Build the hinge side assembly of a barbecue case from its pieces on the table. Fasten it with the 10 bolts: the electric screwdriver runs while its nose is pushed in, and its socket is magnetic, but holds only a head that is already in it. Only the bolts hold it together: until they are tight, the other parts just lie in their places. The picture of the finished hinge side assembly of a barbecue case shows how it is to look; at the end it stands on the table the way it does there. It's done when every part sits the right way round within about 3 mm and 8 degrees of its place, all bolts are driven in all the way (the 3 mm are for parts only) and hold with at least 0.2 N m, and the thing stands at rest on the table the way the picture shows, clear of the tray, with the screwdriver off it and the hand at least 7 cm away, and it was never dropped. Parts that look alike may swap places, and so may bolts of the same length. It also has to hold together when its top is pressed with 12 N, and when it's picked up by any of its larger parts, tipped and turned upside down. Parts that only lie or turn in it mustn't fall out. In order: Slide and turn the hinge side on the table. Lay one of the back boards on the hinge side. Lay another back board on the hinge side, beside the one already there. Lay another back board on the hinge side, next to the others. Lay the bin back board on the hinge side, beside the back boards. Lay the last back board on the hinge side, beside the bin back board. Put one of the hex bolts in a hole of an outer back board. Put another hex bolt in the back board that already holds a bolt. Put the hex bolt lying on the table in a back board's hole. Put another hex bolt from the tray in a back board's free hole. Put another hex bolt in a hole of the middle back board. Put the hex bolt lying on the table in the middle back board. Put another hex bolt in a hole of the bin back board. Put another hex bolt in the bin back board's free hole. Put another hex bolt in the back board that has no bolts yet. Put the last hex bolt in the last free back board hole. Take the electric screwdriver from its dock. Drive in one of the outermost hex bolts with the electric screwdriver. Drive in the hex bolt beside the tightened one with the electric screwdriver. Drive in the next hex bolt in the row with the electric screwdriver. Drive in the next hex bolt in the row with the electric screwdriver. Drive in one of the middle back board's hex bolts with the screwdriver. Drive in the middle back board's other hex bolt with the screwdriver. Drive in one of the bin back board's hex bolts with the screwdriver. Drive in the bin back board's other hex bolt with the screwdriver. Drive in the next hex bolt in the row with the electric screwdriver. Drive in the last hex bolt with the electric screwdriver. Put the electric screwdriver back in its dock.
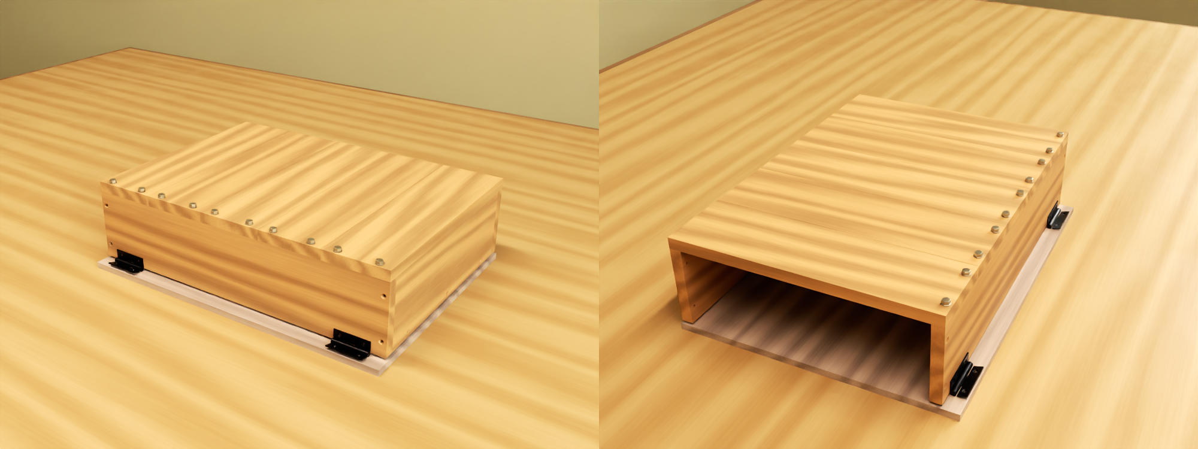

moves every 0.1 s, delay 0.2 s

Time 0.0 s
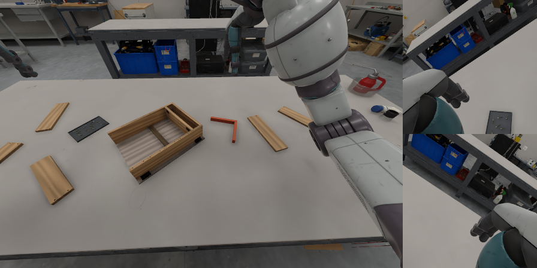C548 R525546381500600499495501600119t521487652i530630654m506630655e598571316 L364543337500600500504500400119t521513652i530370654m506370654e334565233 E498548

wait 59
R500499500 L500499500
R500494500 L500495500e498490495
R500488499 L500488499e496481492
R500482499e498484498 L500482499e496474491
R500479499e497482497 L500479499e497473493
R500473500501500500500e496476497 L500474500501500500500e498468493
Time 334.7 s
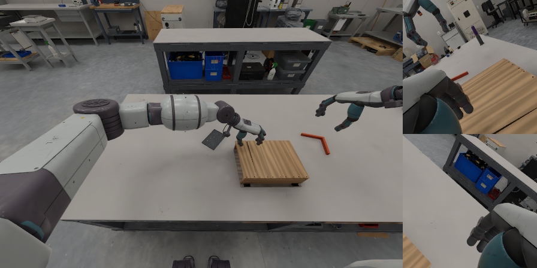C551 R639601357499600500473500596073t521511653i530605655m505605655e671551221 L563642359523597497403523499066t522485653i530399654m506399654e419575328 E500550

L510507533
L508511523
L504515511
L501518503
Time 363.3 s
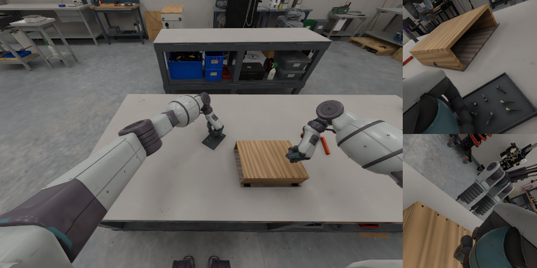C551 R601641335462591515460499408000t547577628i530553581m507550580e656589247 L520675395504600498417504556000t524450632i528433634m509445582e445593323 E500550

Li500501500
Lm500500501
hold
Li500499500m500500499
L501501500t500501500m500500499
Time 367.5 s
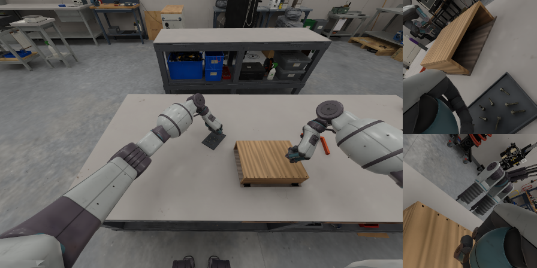C551 R601642335462591515460499408000t547577628i530553581m507550580e656589248 L520667395518596521418503557000t525449632i528433634m509445584e431612310 E500550

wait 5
L500499498500500499500
L500497491501500499500
L501493481502500498500
L502488468504500497500
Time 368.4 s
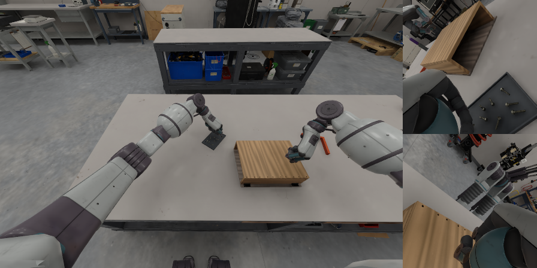C551 R601642335462591515460499408000t547577628i530553581m507550580e655589247 L520667394519596521418504557000t525449632i528433634m509446585e430613309 E500550

L503484458505500496500e467519475
L504483452506501496500
L508482450507501495500
L512484450507501495500
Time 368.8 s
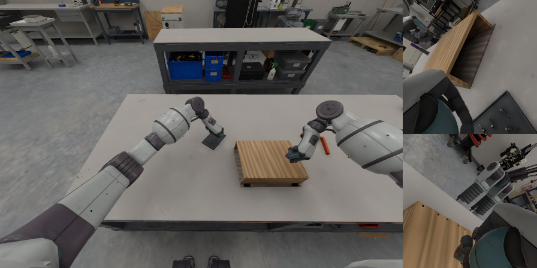C551 R601642335462591515460499408000t547577628i530553581m507550580e656589247 L522661381522594527418503557000t525449632i528433634m509446585e418620299 E500550

L515484451508500494500
L518484452508500494500
L520484452508501494500
L523484453509501494500
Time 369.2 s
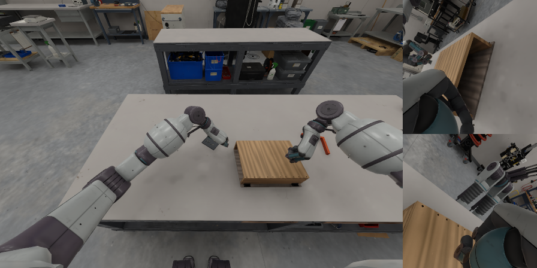C551 R601642335462591515460499408000t547577628i530553581m507550580e656589247 L527654362529588538418502557000t525449632i528433634m509446585e409628287 E500550

L525486454509501493500
L529487455509500493500
L531487457509500493500
L534487459510500493500
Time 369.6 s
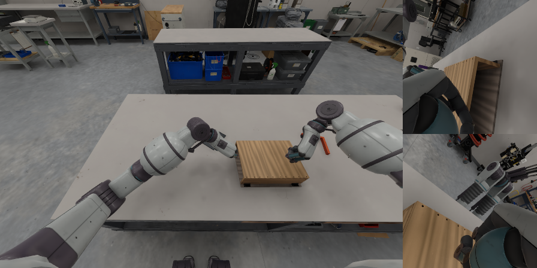C551 R601642335462591515460499408000t547577628i530553581m507550580e656589248 L537647343536580548419501558000t525449632i528433634m509446585e408634277 E500550

L536489462510501494500e520520477
L540490465510501494500
L543491468510500493500
L545493471511500493500
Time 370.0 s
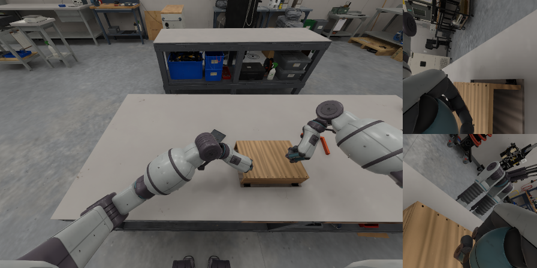C551 R601642335462591515460499408000t547577628i530553581m507550580e656589247 L552642327542569558419500559000t525449632i528433634m509446585e416642268 E500550

L546495474511500493500
L547496477510501493500e536515478
L549498479510501494500
L551500483510500494500
